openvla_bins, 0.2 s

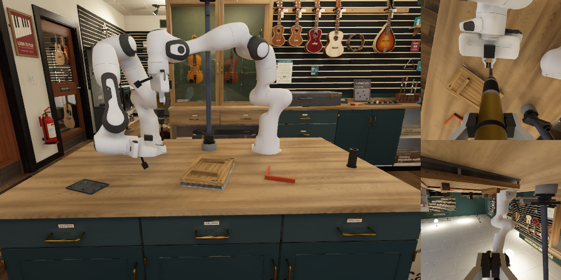R -230 33 1116, 92 6 38, -36 -24 90, 2. L -226 -185 1069, 0 97 26, -42 -24 88, 31. Camera 463, -1 -97 -26

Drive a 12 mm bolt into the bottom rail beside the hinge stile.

128 128 128 128 128 128 0 131 134 126 128 128 128 0
